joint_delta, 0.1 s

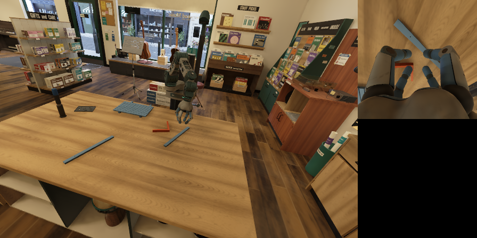R joints 14 -51 35 92 13 47 45, 619 188 108, 17 -7 -98, 93 -31 18, 46, tips 0 -32 158, 33 0 157, 0 33 157, -32 0 157. Torso joints 563. Base. Camera 1578 340 695, -84 -16 -51, -24 96 10

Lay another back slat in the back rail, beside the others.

R489565517443461560632500t500500500i500500500m500500500r500500500 B500500500
